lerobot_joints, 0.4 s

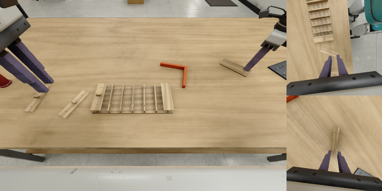R joints 92 50 -87 49 -92 94 -44, 564 -492 44, 0 0 -100, 69 -73 0, 27. L joints 109 63 -80 121 111 -108 -28, 350 268 168, 0 0 -100, -100 0 0, 21. Torso joints 209. Base. Camera 142 0 407, 58 0 -82, 0 -100 0
{"right_j1.pos": 92.0, "right_j2.pos": 49.9, "right_j3.pos": -87.1, "right_j4.pos": 48.9, "right_j5.pos": -92.2, "right_j6.pos": 94.3, "right_j7.pos": -44.3, "right_grip.pos": 21, "left_j1.pos": 108.7, "left_j2.pos": 63.0, "left_j3.pos": -80.2, "left_j4.pos": 120.6, "left_j5.pos": 111.3, "left_j6.pos": -107.9, "left_j7.pos": -28.2, "left_grip.pos": 16, "t1.pos": 209.1, "forward.pos": 0.0, "left.pos": 0.0, "turn_left.pos": 0.0}

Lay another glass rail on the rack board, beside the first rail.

{"right_j1.pos": 90.6, "right_j2.pos": 50.2, "right_j3.pos": -87.0, "right_j4.pos": 49.0, "right_j5.pos": -92.0, "right_j6.pos": 92.9, "right_j7.pos": -44.4, "right_grip.pos": 21, "left_j1.pos": 108.7, "left_j2.pos": 63.0, "left_j3.pos": -80.2, "left_j4.pos": 120.6, "left_j5.pos": 111.3, "left_j6.pos": -107.9, "left_j7.pos": -28.2, "left_grip.pos": 16, "t1.pos": 209.1, "forward.pos": -0.1, "left.pos": 0.0, "turn_left.pos": 0.0}
